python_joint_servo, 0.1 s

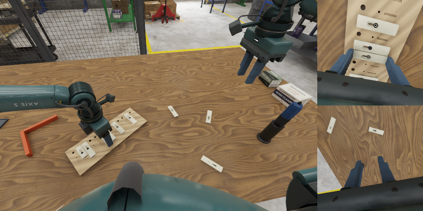R joints 114 67 -98 105 -77 101 130, 421 -338 244, 0 0 -100, 100 -3 0, 34. L joints 93 37 -113 107 -94 69 18, 421 145 24, 0 0 -100, -79 -61 0, 72. Torso joints 318. Base. Camera 108 -14 487, 68 -12 -72, -17 -99 0
right.servo_j([1.986, 1.166, -1.704, 1.825, -1.347, 1.770, 2.271])
right.gripper.move(0.034)
left.servo_j([1.628, 0.650, -1.971, 1.872, -1.636, 1.211, 0.311])
left.gripper.move(0.072)
torso.move(0.318)
base.move(0.000, 0.000, 0.000)

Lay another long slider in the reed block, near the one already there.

right.servo_j([1.987, 1.164, -1.704, 1.823, -1.347, 1.770, 2.271])
left.servo_j([1.624, 0.654, -1.973, 1.867, -1.640, 1.206, 0.307])
left.gripper.move(0.068)
